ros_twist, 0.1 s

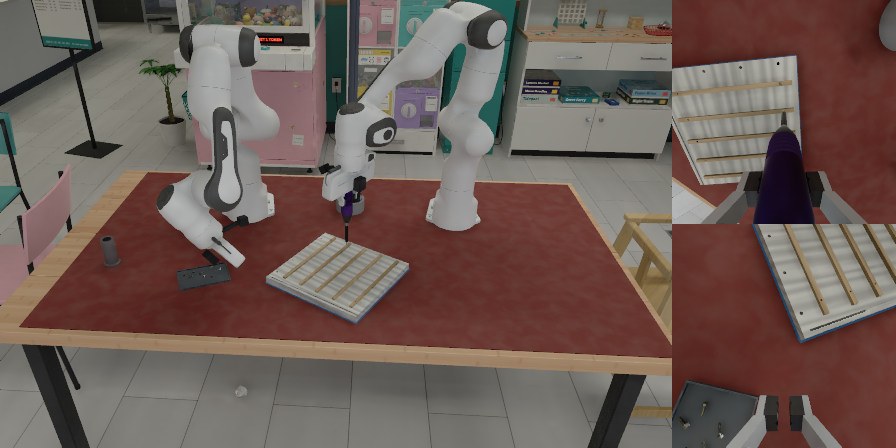R 468 -306 86, -23 51 -83, 78 61 16, 9. L 289 3 198, -3 -3 -100, -81 59 0, 35. Camera 1731 66 973, -86 -6 -51, -7 100 0

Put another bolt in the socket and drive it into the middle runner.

right_twist: {linear: {x: 0.001, y: -0.223, z: -0.036}, angular: {x: -0.73, y: -0.49, z: 0.30}}
right_gripper: {position: 0.010}
left_twist: {linear: {x: 0.000, y: 0.000, z: 0.000}, angular: {x: 0.00, y: 0.00, z: 0.00}}
left_gripper: {position: 0.026}
